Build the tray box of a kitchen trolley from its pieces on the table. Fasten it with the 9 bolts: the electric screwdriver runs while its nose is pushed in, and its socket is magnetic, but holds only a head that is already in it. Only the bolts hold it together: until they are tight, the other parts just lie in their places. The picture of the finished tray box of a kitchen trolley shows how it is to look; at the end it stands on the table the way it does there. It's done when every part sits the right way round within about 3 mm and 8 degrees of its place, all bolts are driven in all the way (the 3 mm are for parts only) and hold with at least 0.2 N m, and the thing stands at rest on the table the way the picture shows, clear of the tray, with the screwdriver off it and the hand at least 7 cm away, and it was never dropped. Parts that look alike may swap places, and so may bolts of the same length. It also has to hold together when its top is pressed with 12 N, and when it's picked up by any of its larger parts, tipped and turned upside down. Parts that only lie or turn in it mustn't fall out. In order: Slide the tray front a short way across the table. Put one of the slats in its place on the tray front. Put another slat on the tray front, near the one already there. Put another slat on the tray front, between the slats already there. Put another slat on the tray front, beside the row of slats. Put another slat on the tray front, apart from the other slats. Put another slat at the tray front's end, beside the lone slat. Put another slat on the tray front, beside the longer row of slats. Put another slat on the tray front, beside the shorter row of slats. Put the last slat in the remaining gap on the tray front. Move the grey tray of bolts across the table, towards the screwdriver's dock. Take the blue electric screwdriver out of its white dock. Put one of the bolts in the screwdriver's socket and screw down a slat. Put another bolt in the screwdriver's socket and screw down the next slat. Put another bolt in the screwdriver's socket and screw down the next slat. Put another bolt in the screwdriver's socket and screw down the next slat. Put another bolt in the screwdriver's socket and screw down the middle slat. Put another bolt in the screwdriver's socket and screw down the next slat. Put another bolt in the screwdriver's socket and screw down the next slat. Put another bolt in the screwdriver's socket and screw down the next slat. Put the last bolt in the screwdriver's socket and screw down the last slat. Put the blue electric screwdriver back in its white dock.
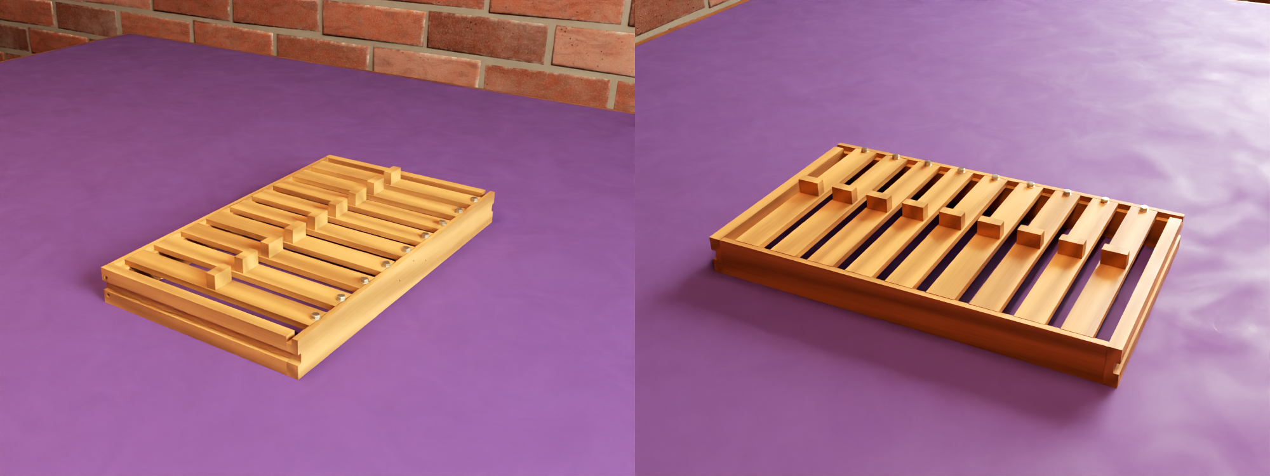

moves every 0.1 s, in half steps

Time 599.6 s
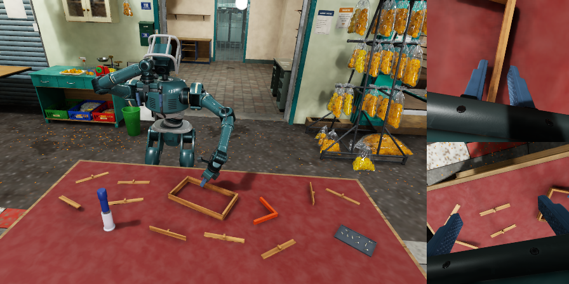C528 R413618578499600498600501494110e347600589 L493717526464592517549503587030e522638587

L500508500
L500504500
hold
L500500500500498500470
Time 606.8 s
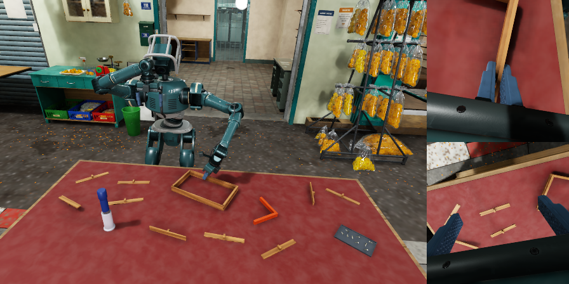C528 R413618578499600498600501494110e347600589 L494718542464592517548502588008e535635598

R488504499e486494507
R475510498e468488515
R456522494e445488523 L498494499
R436532491e428490531 L498486499
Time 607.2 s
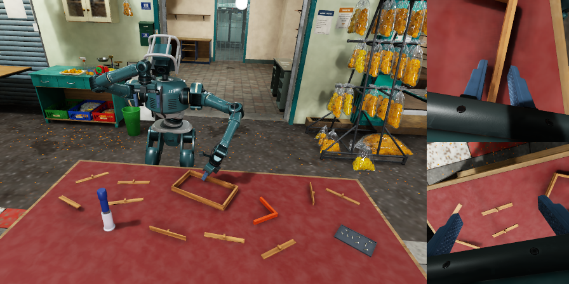C528 R408621578499600497600501494110e341598592 L494717542464592517548503588030e535634598

R420540489e416490542 L496472499500502500500
R411544488e415498546 L491460499497504501493
R409544489 L476454496494506498500
R410544490 L459454496489510498500
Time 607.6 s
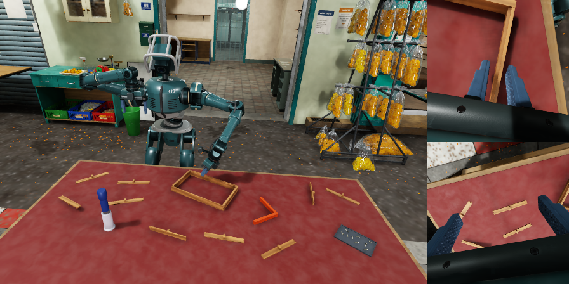C528 R390630575499600497600501494110e323599601 L492710542465592516550504586023e536631599

R407546490 L438464494486516495500
R407546490e434538544 L422476493482520495500e477476477
R407544490 L412488491480524494500
R407544490 L407496490480526491500
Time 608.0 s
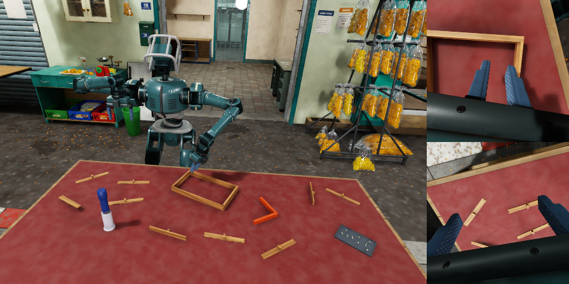C528 R370640573499600497600501494110e308608610 L476704540470595508562512577023e532626594

R416542489 L406500489480526491500
R427536489 L404500488480526491500
R445526492 L406500489480526491500
R461516493 L405500491481526489500e427484458
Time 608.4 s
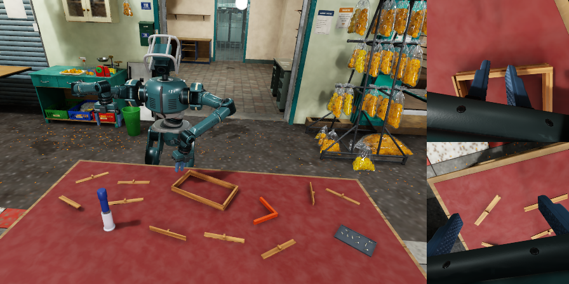C528 R354647571499600498600501494110e299616618 L455703537478598499577518561023e520624585

R481506496e492500512 L406500489481526489500
L406498489482526488500
L406500492482526488500
R500502500 L405502494483526486500
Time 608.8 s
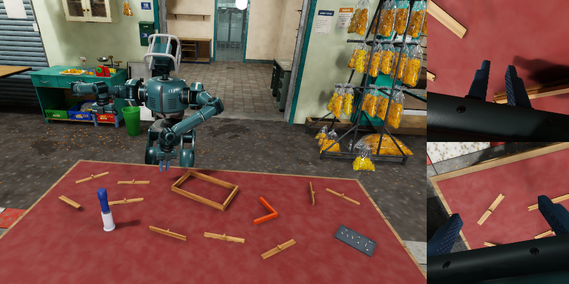C528 R352648571499600498600501494110e298616620 L434703535486598489589517542023e502621577

L405500491485526487500
L407500487486526485500
L409500489484526484500
L407498490484526484500
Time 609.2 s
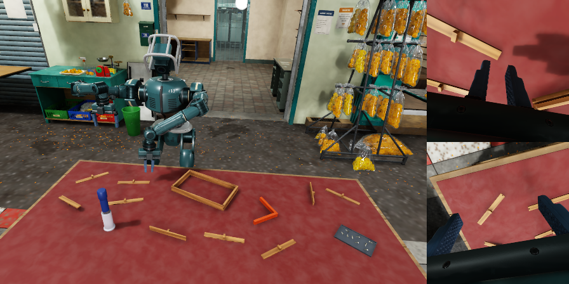C528 R351648571499600498600501494110e298616620 L413703533494598480597510522023e480621573

L415500490487524484500
L424502491490522486500
L443502495492516490500
L466500496495510494500
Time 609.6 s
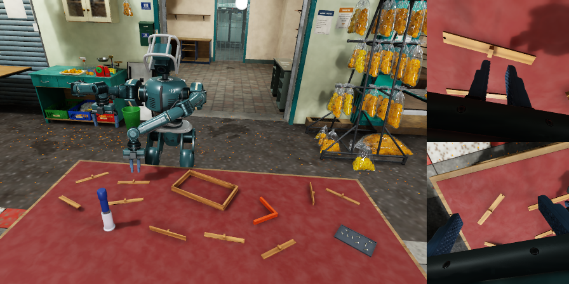C528 R351648571499600498600501494110e298616620 L397703531501596473600501506023e461624575

L485500497497506498500
hold
hold
hold
L500500500
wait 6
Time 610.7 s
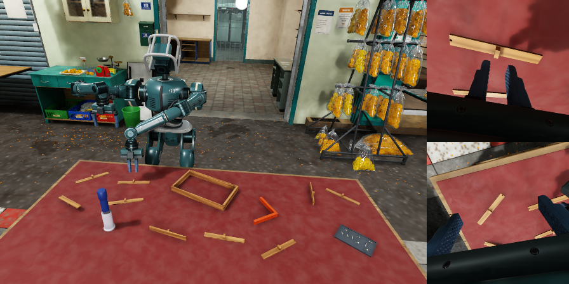C528 R351648571499600498600501494110e298616620 L395703531501596472600500504023e459625576

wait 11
L500502500
L499508497
L499518494
L497530491497500501500
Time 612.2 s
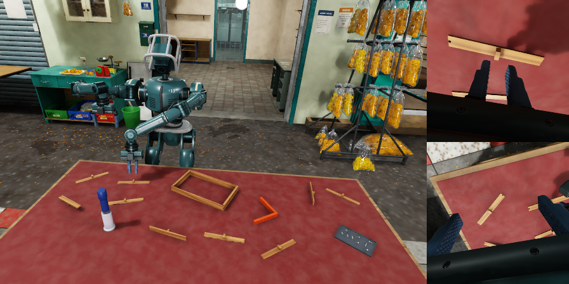C528 R351648571499600498600501494110e298616620 L394706530501596472600500504023e458626576

L498538489
L498542489
L497538491499502502500
L499532494
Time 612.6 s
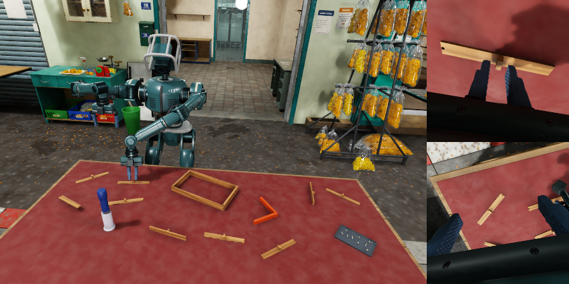C528 R351648571499600498600501494110e298616620 L394714528500596471600501503023e456632576

L499522497
L501514498
L500506500
hold
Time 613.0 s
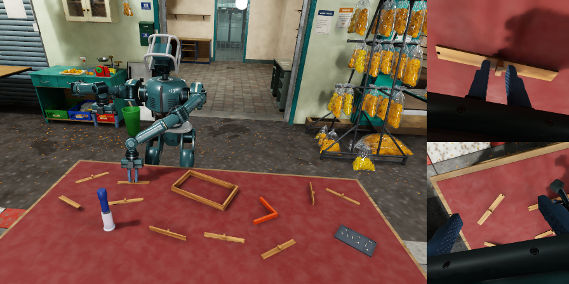C528 R351648571499600498600501494110e298616620 L394716528500596470600501503023e456634576

hold
L500500500500500500476
hold
hold
hold
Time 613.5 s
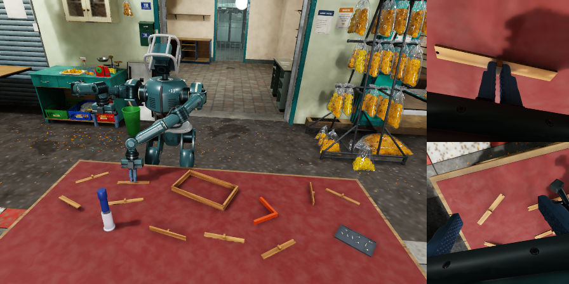C528 R351648571499600498600501494110e298616620 L394716528500596470600501503007e456634576

hold
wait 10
L500494500
L503484499
L509466497500496500500
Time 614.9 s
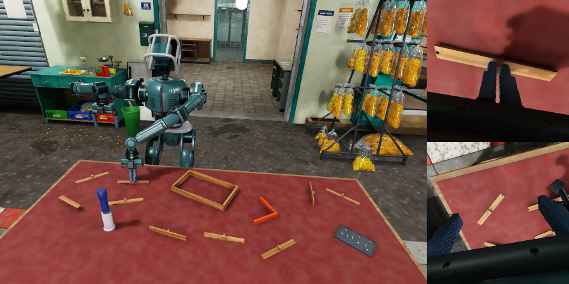C528 R351648571499600498600501494110e298616620 L394715528500596470600501503007e456633576

L518450498500494500500
L532440500503490499500
L549438499504484501500e543446493
L567450497504476501500
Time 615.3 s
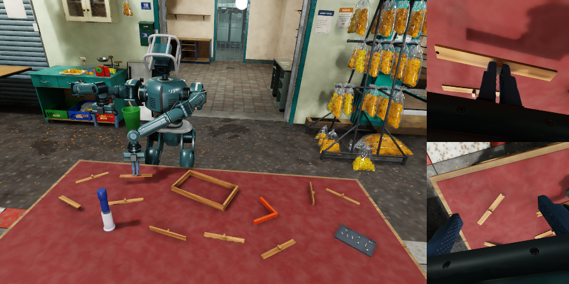C528 R351648571499600498600501494110e298616620 L401703527502596471599501511007e463624575

L583468496504472501500
L594484494503468499500
L599496493503466499500
L600500491503464499500
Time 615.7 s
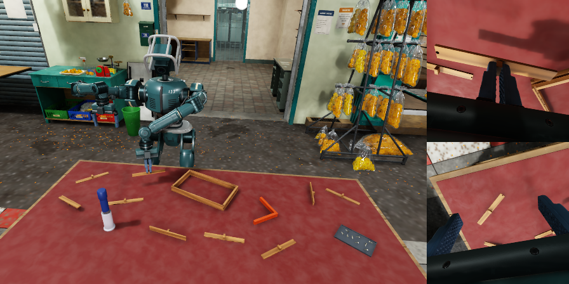C528 R351648571499600498600501494110e298616620 L421699526508596475594501533007e478618574

L600500491503464499500
L601498494503464499500
L602498497502464497500
L603498495502466497500e559486513
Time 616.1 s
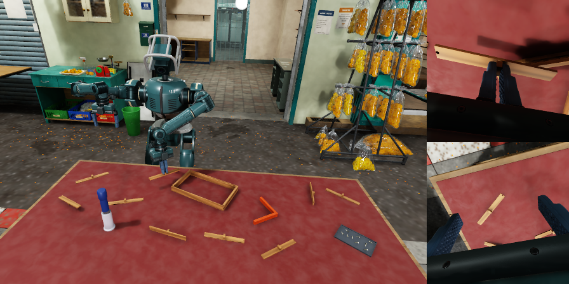C528 R351648571499600498600501494110e298616620 L443699525515597479582500557007e492616576

L601498494501466498500
L602498497499464497500
L600500498499464497500
L595502499499468497500e557512519
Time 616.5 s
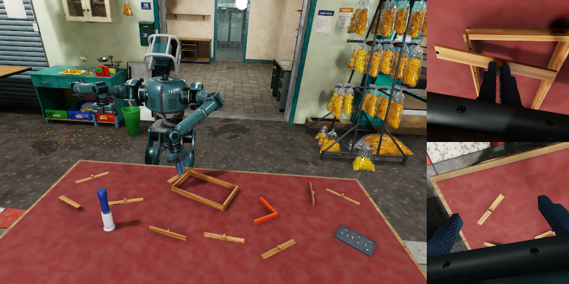C528 R351648571499600498600501494110e298616620 L465698524521596484564499577007e505614579

L588508499498470496500
L568518500498476496500
L547522498499484497500
L524520500501492498500
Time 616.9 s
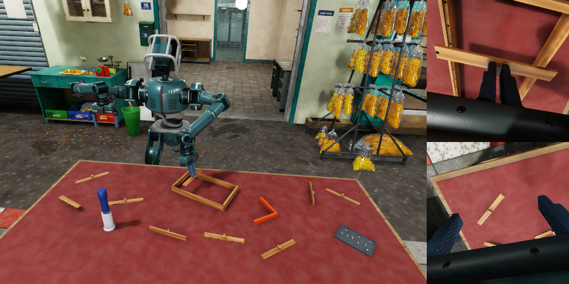C528 R351648571499600498600501494110e298616620 L481701525525596487550499587007e513617582

L510516500
hold
hold
L498500499
hold
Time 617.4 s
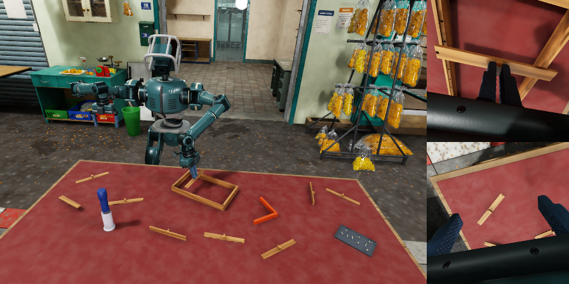C528 R351648571499600498600501494110e298616620 L482703524526596488549498587007e513618582

hold
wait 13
L501502498
L501504498
L501510498
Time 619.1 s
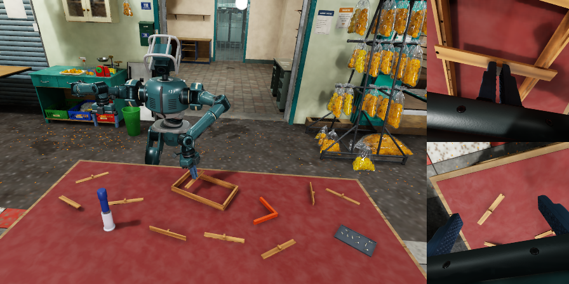C528 R351648571499600498600501494110e298616620 L482704524526596488549498587007e513619582

L501514498
L502518501
L502520501
L500518500
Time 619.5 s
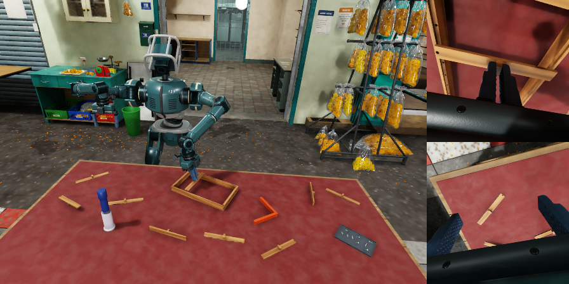C528 R351648571499600498600501494110e298616620 L483708524526596488549498587007e512620581

L500512500
L500508500503500499500
hold
L498500499500500500500
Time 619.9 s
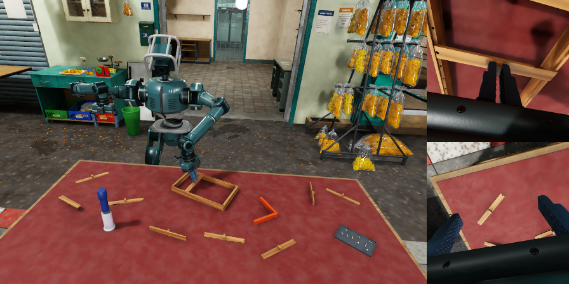C528 R351648571499600498600501494110e298616620 L482709524526596489549497587007e512622581

L499498497
L499500497
L499500497
L498502499499500502500
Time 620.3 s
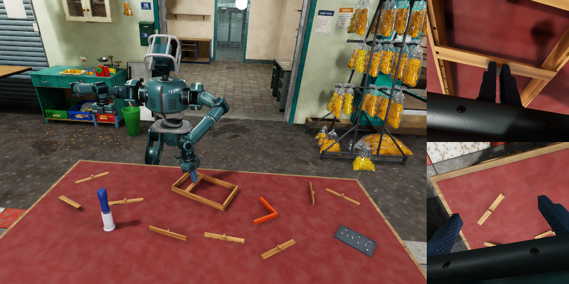C528 R351648571499600498600501494110e298616620 L482709524526596489549497587007e511622581

L498504499496500502500e509510504
L498506499496500502500
L499506497496500502500e512516503
L499504497
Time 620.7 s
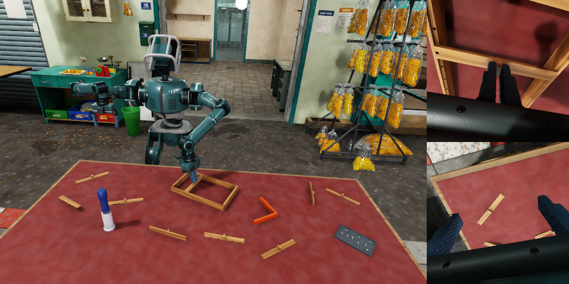C528 R351648571499600498600501494110e299616620 L482710523524596486549500587007e513624581

hold
hold
L500504500
hold
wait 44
